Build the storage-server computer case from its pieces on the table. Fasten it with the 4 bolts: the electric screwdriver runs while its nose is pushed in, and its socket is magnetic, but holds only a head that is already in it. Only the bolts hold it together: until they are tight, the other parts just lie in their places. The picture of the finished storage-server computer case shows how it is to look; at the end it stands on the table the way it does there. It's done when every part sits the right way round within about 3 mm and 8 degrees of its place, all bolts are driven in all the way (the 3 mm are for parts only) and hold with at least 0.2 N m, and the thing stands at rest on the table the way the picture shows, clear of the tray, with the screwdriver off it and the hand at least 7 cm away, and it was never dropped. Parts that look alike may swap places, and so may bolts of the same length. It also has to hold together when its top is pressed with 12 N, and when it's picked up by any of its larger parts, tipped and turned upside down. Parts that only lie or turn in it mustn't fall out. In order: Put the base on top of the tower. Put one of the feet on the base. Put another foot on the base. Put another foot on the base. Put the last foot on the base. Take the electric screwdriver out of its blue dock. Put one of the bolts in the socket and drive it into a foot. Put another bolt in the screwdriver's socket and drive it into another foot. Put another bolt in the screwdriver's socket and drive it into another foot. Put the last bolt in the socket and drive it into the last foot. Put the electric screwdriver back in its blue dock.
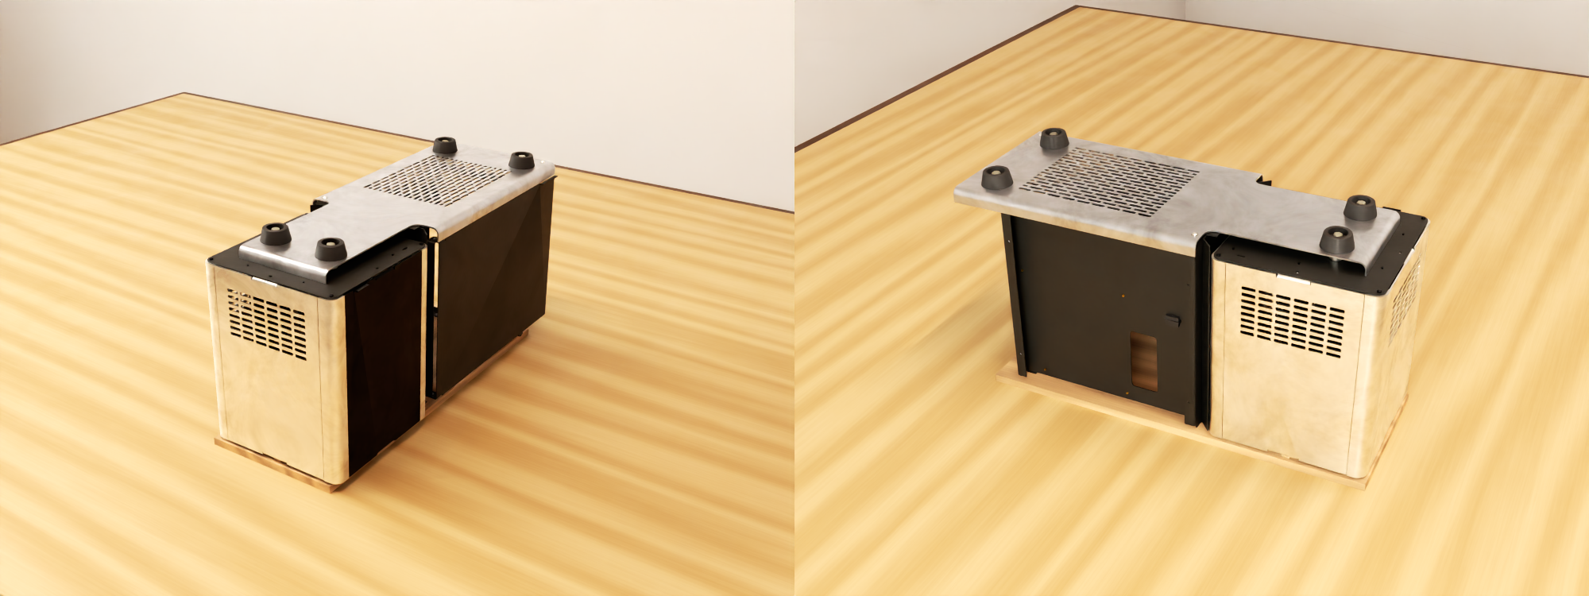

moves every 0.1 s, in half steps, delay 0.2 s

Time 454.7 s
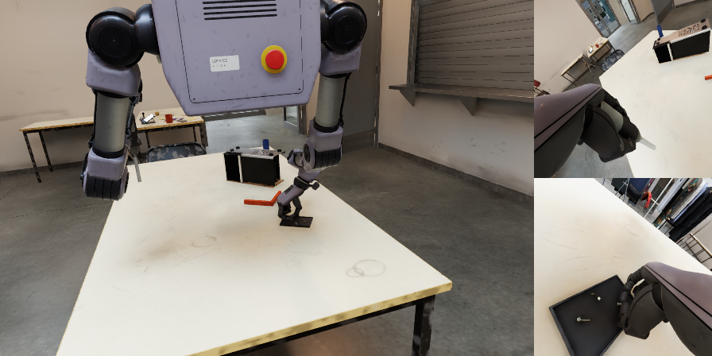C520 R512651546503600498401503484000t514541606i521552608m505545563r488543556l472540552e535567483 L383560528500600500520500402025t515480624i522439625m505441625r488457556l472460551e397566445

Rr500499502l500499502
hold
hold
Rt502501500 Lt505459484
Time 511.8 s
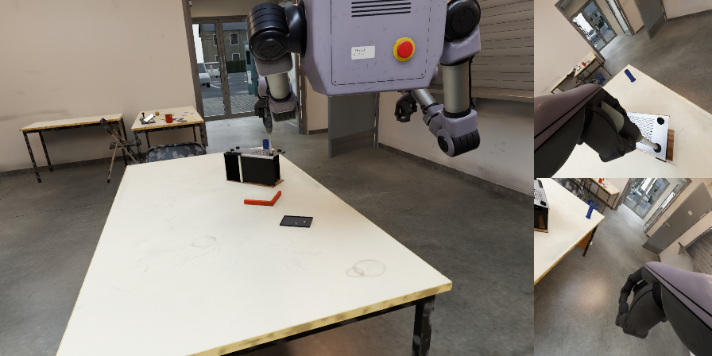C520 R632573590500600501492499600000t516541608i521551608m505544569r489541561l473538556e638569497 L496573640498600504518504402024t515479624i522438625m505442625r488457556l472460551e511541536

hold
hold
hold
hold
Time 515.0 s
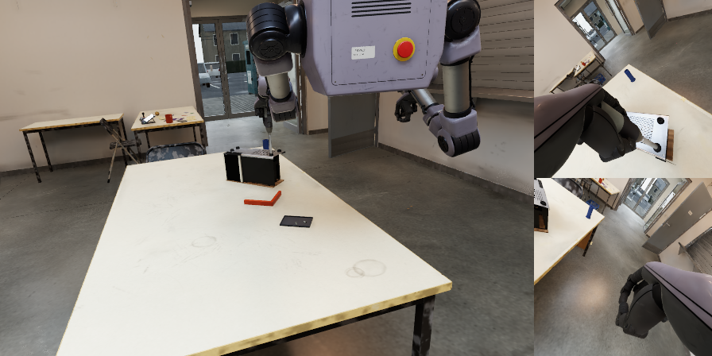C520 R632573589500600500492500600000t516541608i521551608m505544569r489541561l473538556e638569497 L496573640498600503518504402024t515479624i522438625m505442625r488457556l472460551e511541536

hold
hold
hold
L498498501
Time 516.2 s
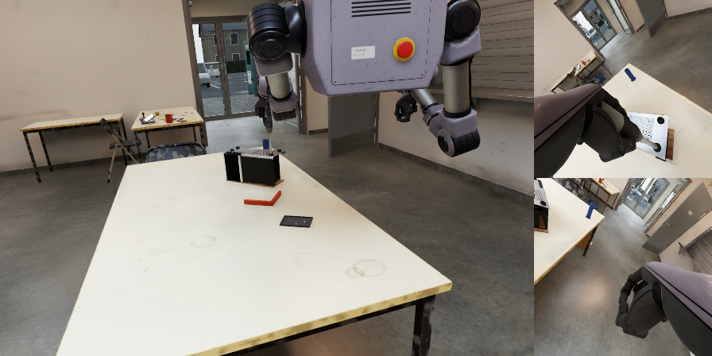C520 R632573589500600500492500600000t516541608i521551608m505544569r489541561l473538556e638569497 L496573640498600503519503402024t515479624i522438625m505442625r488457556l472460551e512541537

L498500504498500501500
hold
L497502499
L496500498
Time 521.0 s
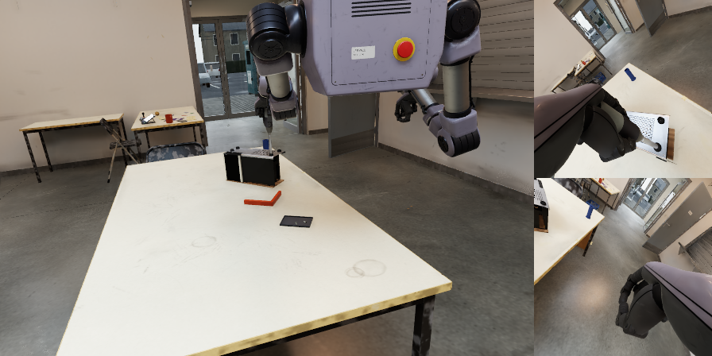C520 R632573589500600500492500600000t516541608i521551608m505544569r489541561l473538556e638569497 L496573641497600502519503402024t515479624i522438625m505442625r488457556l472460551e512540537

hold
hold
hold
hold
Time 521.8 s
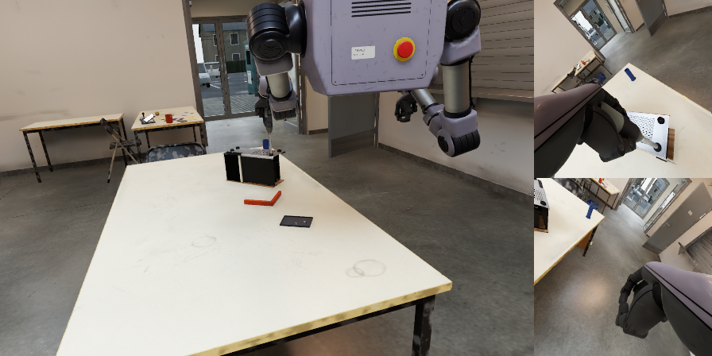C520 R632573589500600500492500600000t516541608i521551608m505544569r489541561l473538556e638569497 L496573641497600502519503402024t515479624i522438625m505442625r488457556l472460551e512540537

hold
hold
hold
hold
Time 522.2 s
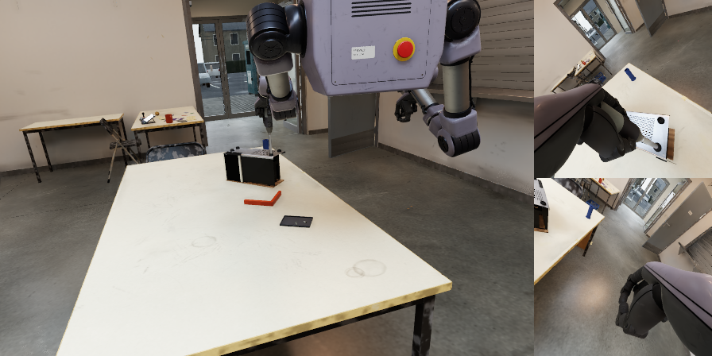C520 R632573589500600500492500600000t516541608i521551608m505544569r489541561l473538556e638569497 L496573641497600502519503402024t515479624i522438625m505442625r488457556l472460551e512540537

hold
hold
hold
hold
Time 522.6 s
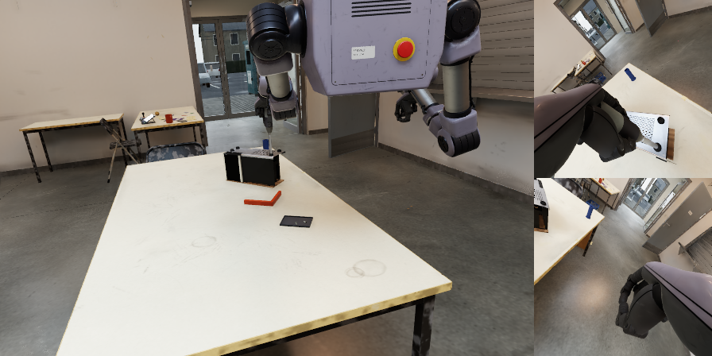C520 R632573589500600500492500600000t516541608i521551608m505544569r489541561l473538556e638569497 L496573641497600502519503402024t515479624i522438625m505442625r488457556l472460551e512540537

hold
hold
hold
hold
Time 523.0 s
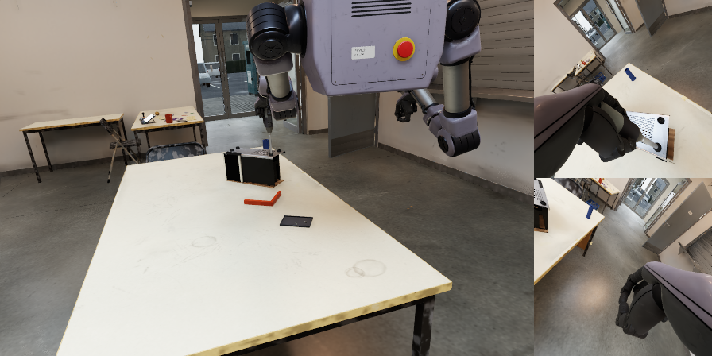C520 R632573589500600500492500600000t516541608i521551608m505544569r489541561l473538556e638569497 L496573641497600502519503402024t515479624i522438625m505442625r488457556l472460551e512540537

hold
hold
hold
hold
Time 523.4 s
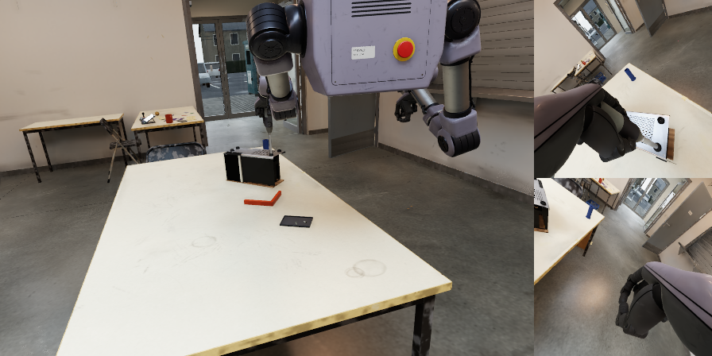C520 R632573589500600500492500600000t516541608i521551608m505544569r489541561l473538556e638569497 L496573641497600502519503402024t515479624i522438625m505442625r488457556l472460551e512540537

hold
hold
hold
hold
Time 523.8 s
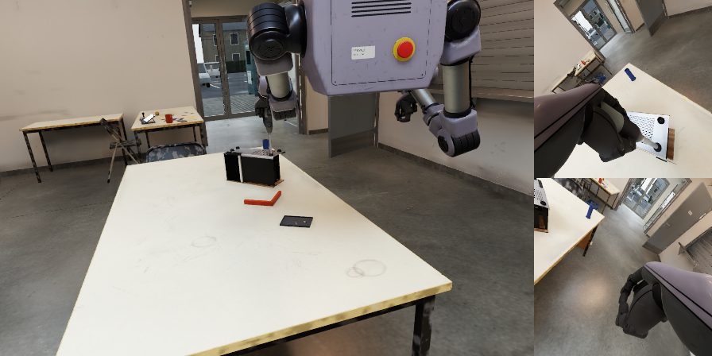C520 R632573589500600500492500600000t516541608i521551608m505544569r489541561l473538556e638569497 L496573641497600502519503402024t515479624i522438625m505442625r488457556l472460551e512540537

hold
hold
hold
L499498498
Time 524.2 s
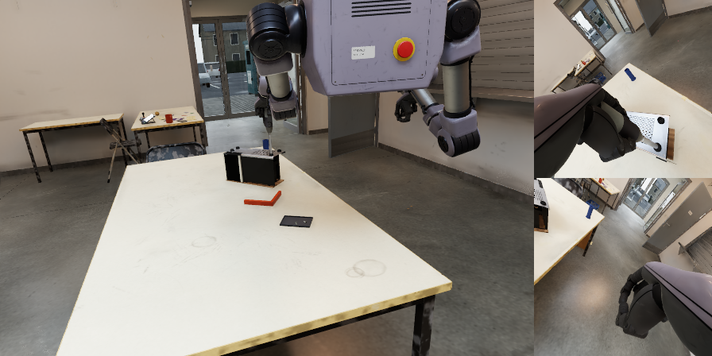C520 R632573589500600500492500600000t516541608i521551608m505544569r489541561l473538556e638569497 L496573641497600502519503402024t515479624i522438625m505442625r488457556l472460551e512540537

hold
L502500499
L503502501
hold
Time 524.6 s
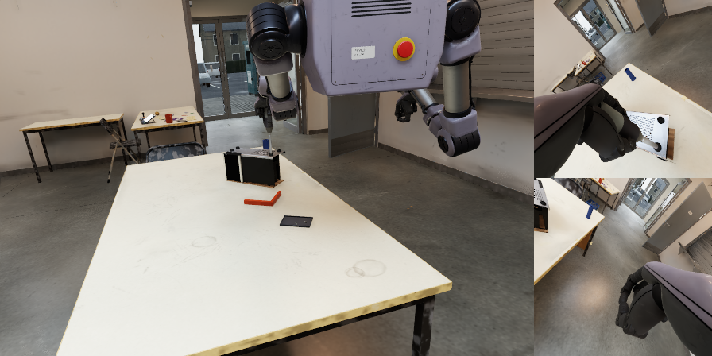C520 R632573589500600500492500600000t516541608i521551608m505544569r489541561l473538556e638569497 L496573640497600502519503402024t515479624i522438625m505442625r488457556l472460551e512541537

hold
L501500502
L499500503
hold
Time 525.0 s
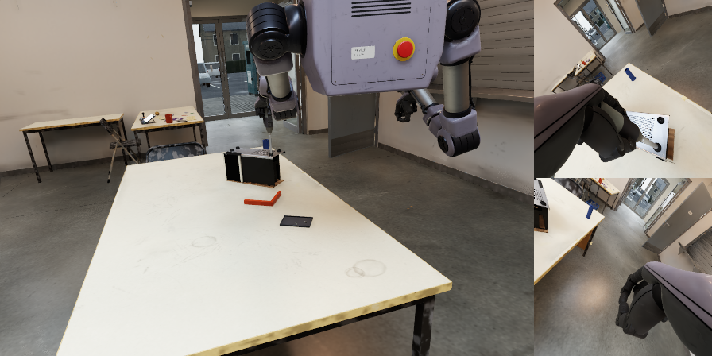C520 R632573590500600500492500600000t516541608i521551608m505544569r489541561l473538556e638569497 L496573640497600502519503402024t515479624i522438625m505442625r488457556l472460551e512540537

L497500502
L497500499
L496498498
hold
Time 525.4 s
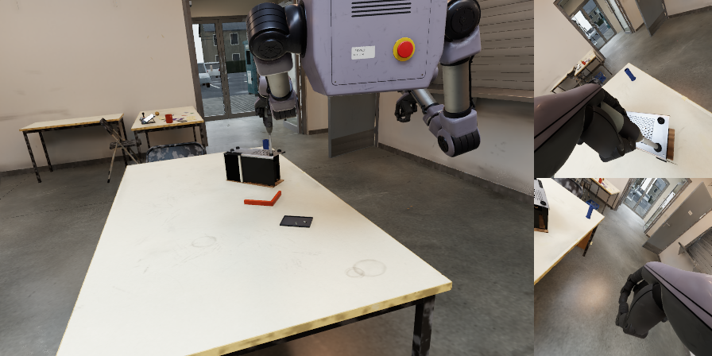C520 R632573589500600500492500600000t516541608i521551608m505544569r489541561l473538556e638569497 L496573641497600502519503402024t515479624i522438625m505442625r488457556l472460551e512540537

L499498498
L501500497
hold
L502500499
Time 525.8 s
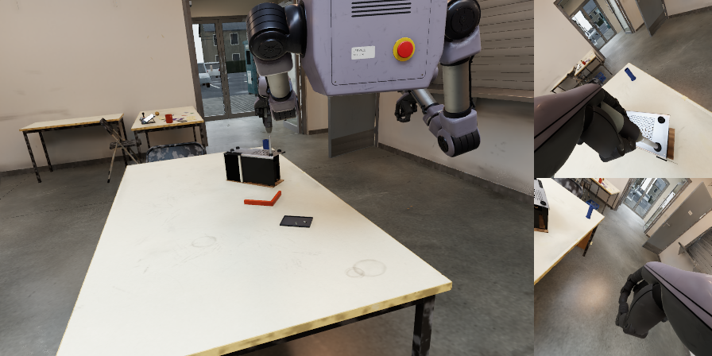C520 R632573589500600500492500600000t516541608i521551608m505544569r489541561l473538556e638569497 L496573640497600502519503402024t515479624i522438625m505442625r488457556l472460551e512541537

L503498501
L504498502
L504498502
L502500503
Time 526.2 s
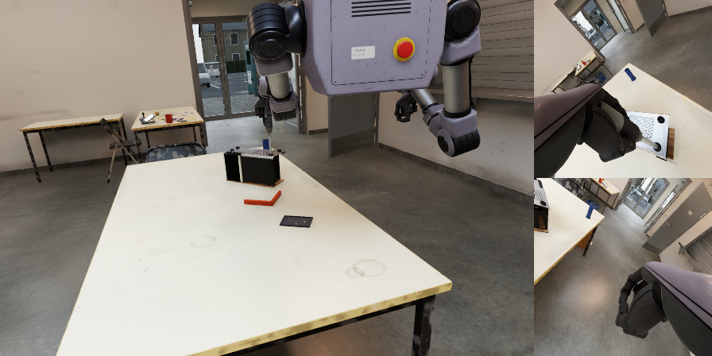C520 R632573589500600500492500600000t516541608i521551608m505544569r489541561l473538556e638569497 L496573640497600502519503402024t515479624i522438625m505442625r488457556l472460551e512541537

hold
L499500503
L498500501
L498498501
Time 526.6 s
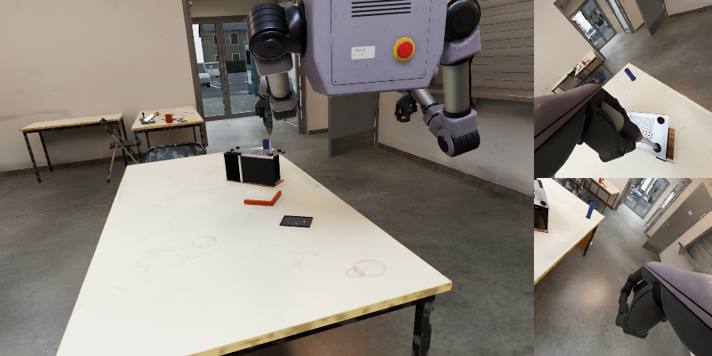C520 R632573589500600500492500600000t516541608i521551608m505544569r489541561l473538556e638569497 L496573641497600502519503402024t515479624i522438625m505442625r488457556l472460551e512540537

L497498499
L497500499
hold
L499500498
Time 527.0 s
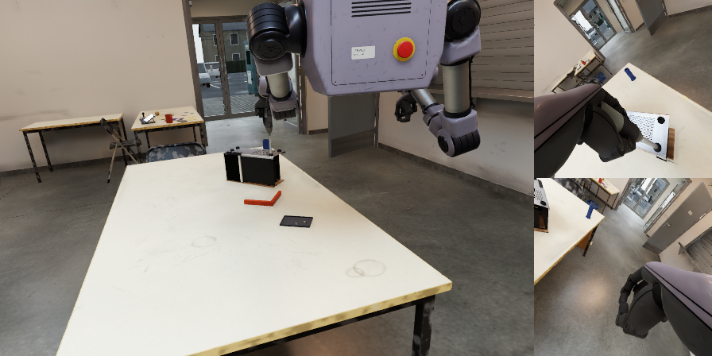C520 R632573589500600500492500600000t516541608i521551608m505544569r489541561l473538556e638569497 L496573641497600502519503402024t515479624i522438625m505442625r488457556l472460551e512540537

L501498497
hold
hold
L503500501
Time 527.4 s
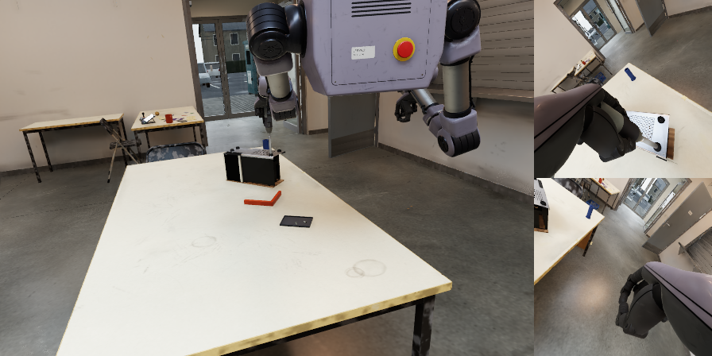C520 R632573589500600500492500600000t516541608i521551608m505544569r489541561l473538556e638569497 L496573640497600502519503402024t515479624i522438625m505442625r488457556l472460551e512541537

hold
L501500502
hold
hold
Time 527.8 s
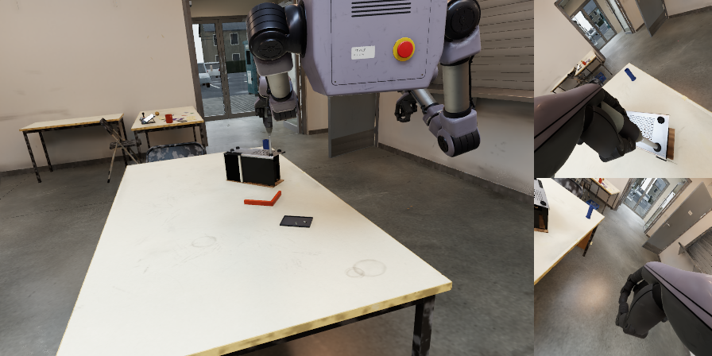C520 R632573590500600500492500600000t516541608i521551608m505544569r489541561l473538556e638569497 L496573640497600502519503402024t515479624i522438625m505442625r488457556l472460551e512541537

Lt506459484
hold
hold
hold
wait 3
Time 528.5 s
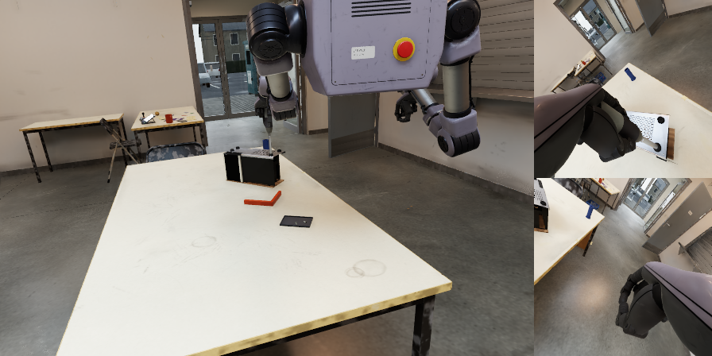C520 R632573589500600500492500600000t516541608i521551608m505544569r489541561l473538556e638569497 L496573640497600502519503402024t515479624i522438625m505442625r488457556l472460551e512540537

hold
hold
hold
hold
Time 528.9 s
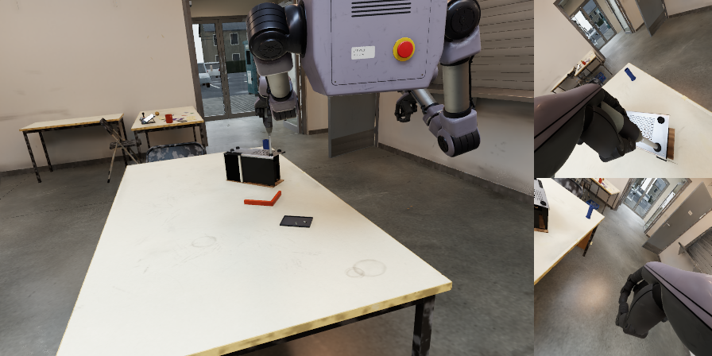C520 R632573589500600500492500600000t516541608i521551608m505544569r489541561l473538556e638569497 L496573640497600502519503402024t515479624i522438625m505442625r488457556l472460551e512540537

hold
Lm500514493
hold
hold
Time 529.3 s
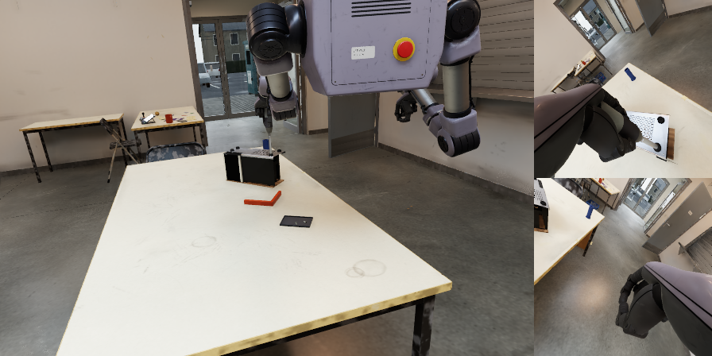C520 R632573589500600500492500600000t516541608i521551608m505544569r489541561l473538556e638569497 L496573640497600502519503402024t515479624i522438625m505442625r488457556l472460551e512540537

hold
hold
hold
Lt507459484
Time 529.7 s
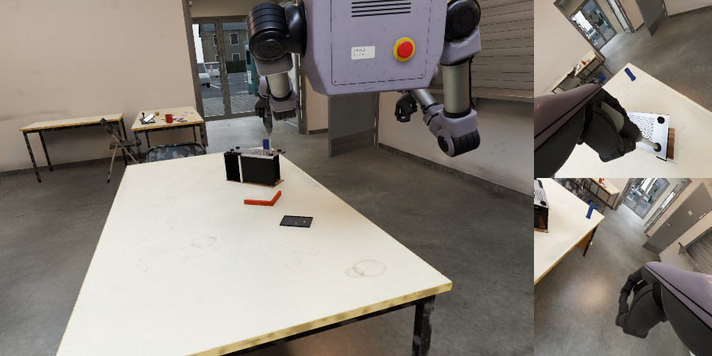C520 R632573589500600500492500600000t516541608i521551608m505544569r489541561l473538556e638569497 L496573640497600502519503402024t515479624i522438625m505442625r488457556l472460551e512540537

hold
hold
hold
hold
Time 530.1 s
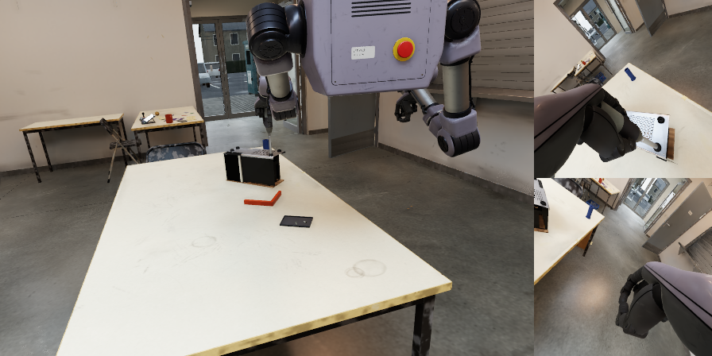C520 R632573589500600500492500600000t516541608i521551608m505544569r489541561l473538556e638569497 L496573640497600502519503402024t515479624i522438625m505442625r488457556l472460551e512540537

hold
hold
hold
Lt505459484
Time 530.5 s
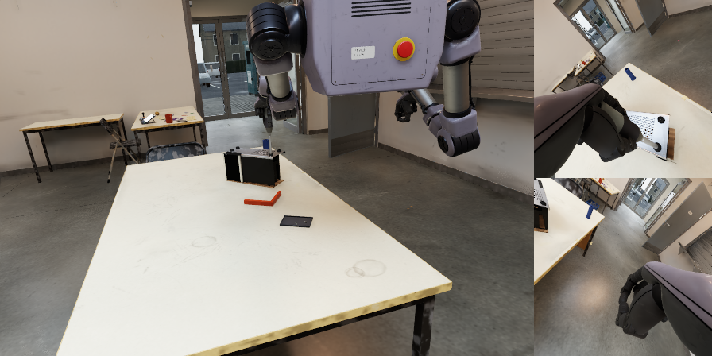C520 R632573589500600500492500600000t516541608i521551608m505544569r489541561l473538556e638569497 L496573640497600502519503402024t516479624i522438625m505442625r488457556l472460551e512540537

hold
hold
hold
hold
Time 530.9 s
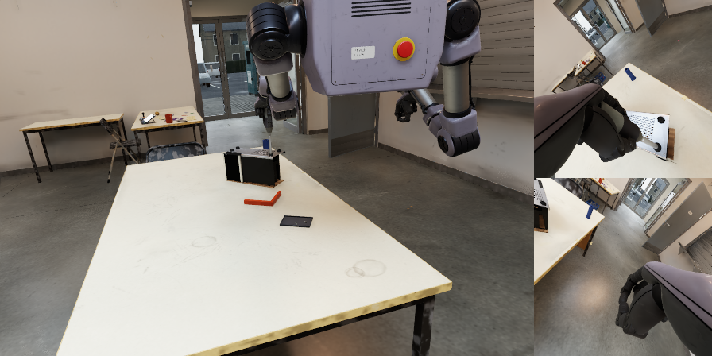C520 R632573589500600500492500600000t516541608i521551608m505544569r489541561l473538556e638569497 L496573640497600502519503402024t515479624i522438625m505442625r488457556l472460551e512540537

hold
hold
hold
L500502500
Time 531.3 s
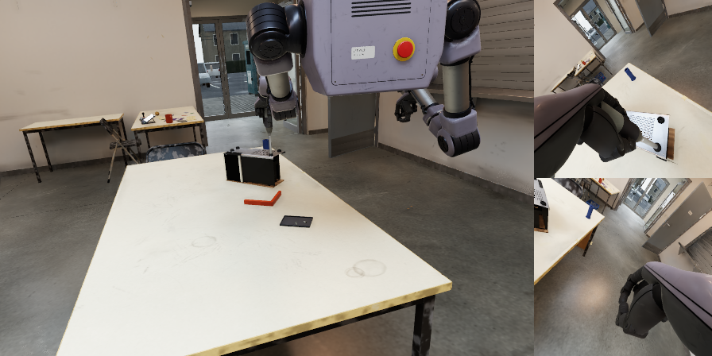C520 R632573589500600500492500600000t516541608i521551608m505544569r489541561l473538556e638569497 L496573640497600502519503402024t515479624i522438625m505442625r488457556l472460551e512540537

L500506500
L500508500
L500510500
hold
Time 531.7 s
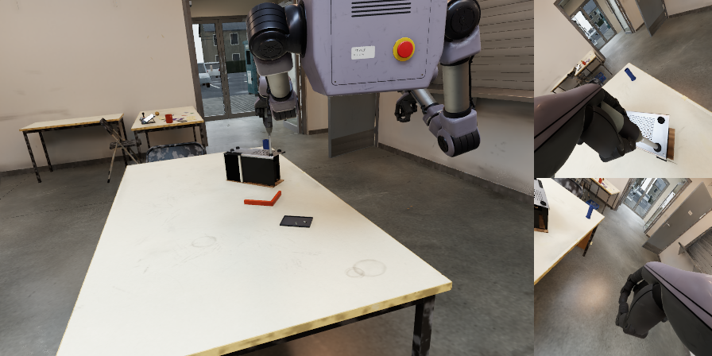C520 R632573590500600500492500600000t516541608i521551608m505544569r489541561l473538556e638569497 L496573641497600502519503402024t515479624i522438625m505442625r488457556l472460551e512540537

L502508499
L501510497
hold
hold
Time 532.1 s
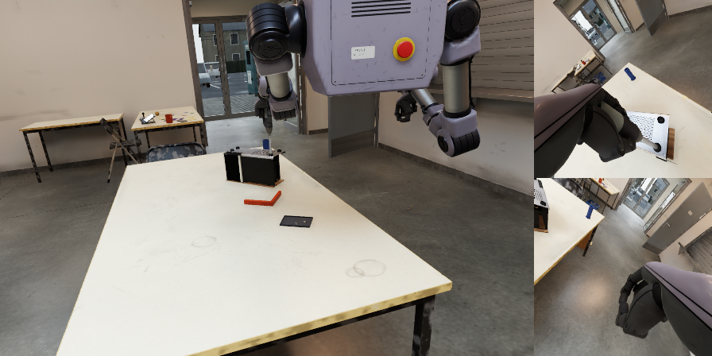C520 R632573590500600501492499600000t516541608i521551608m505544569r489541561l473538556e638569497 L496574641497600502519503402024t515479624i522438625m505442625r488457556l472460551e512540537

L502510499
hold
hold
L501510497
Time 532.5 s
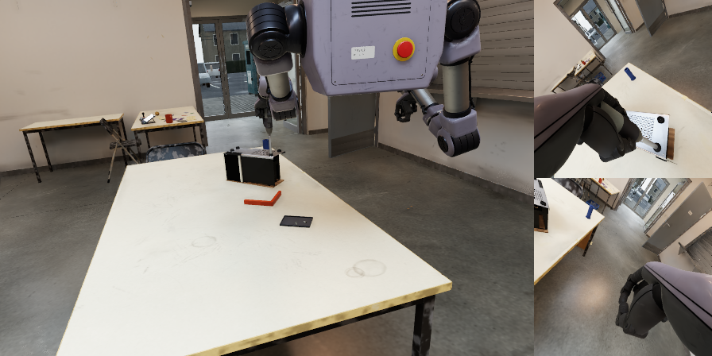C520 R632573590500600501492500600000t516541608i521551608m505544569r489541561l473538556e638569497 L496574641497600502519503402024t515479624i522438625m505442625r488457556l472460551e512540537

hold
hold
Lt507459484
hold
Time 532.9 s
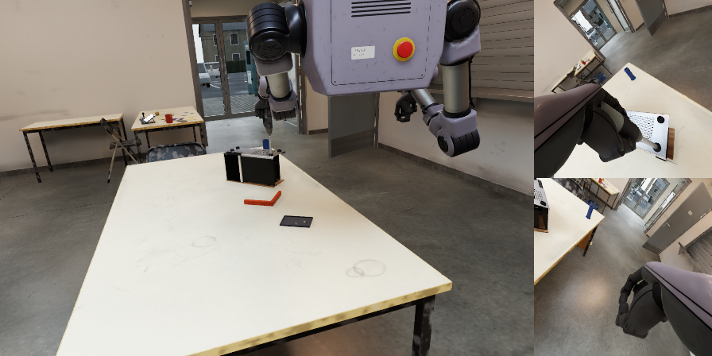C520 R632573590500600501492499600000t516541608i521551608m505544569r489541561l473538556e638569497 L496574641497600502519503402024t515479624i522438625m505442625r488457556l472460551e512540537

hold
L502510499
hold
Lt505459483
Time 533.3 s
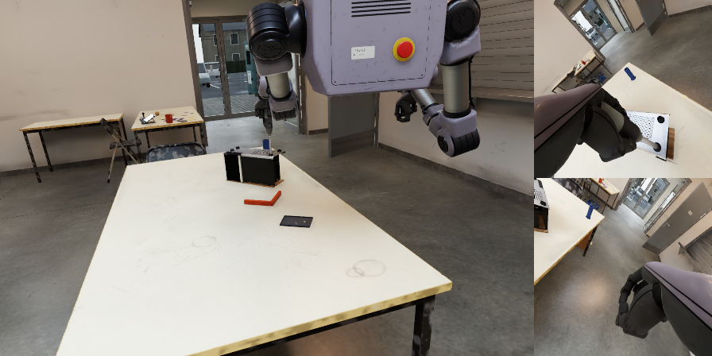C520 R632573590500600501492499600000t516541608i521551608m505544569r489541561l473538556e638569497 L496574641497600502519503402024t516479624i522438625m505442625r488457556l472460551e512541537

hold
hold
hold
hold
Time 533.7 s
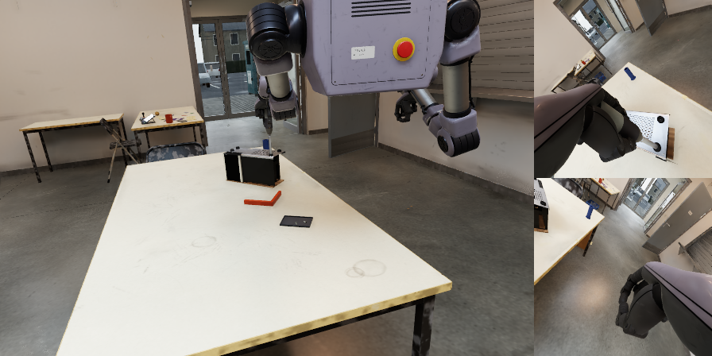C520 R632573590500600501492499600000t516541608i521551608m505544569r489541561l473538556e638569497 L496574641497600502519502402024t515479624i522438625m505442625r488457556l472460551e512540537

hold
hold
hold
hold
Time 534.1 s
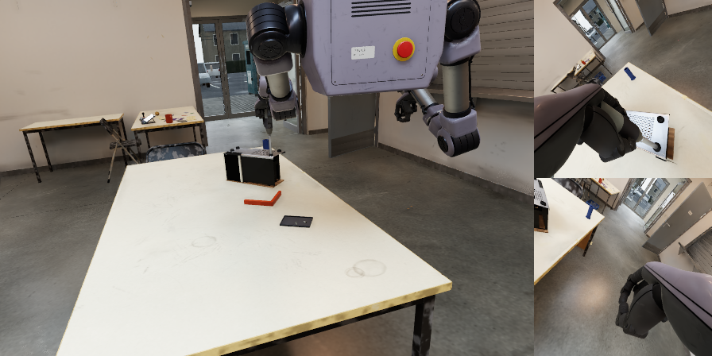C520 R632573590500600501492499600000t516541608i521551608m505544569r489541561l473538556e638569497 L496574641497600502519502402024t515479624i522438625m505442625r488457556l472460551e512540537

hold
hold
hold
hold
